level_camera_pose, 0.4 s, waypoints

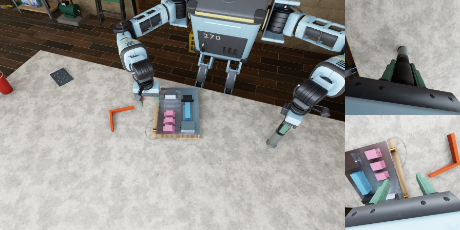R -132 721 601, 0 100 0, -100 0 4, 71. L 446 709 448, 0 100 0, -55 0 -84, 37. Base. Camera 857, -3 81 59, 100 3 0
R467680400500600500400500504071 L612677362500600500445500416037 B500500500

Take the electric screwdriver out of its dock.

R467680400501600501400500504071 L611666362500600500446500416027
